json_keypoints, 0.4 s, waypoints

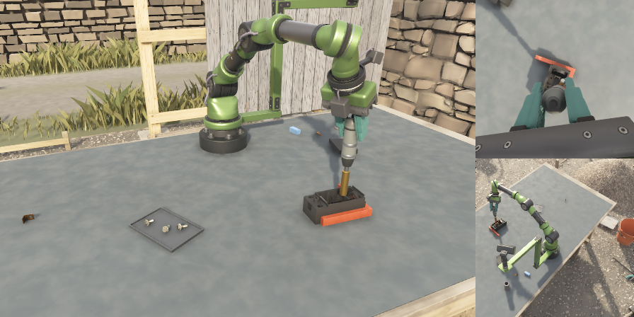R 525 112 216, -19 40 -90, 90 44 0, 31. Camera 1104 -386 493, -84 33 -43, 37 93 -1
{"arm": {"points": [548.6, 64.5, 323.5, 502.6, 100.9, 215.8, 547.9, 123.3, 215.8]}}

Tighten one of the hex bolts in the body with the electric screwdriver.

{"arm": {"points": [548.3, 64.0, 320.6, 516.1, 107.0, 212.9, 534.3, 116.0, 212.9]}}
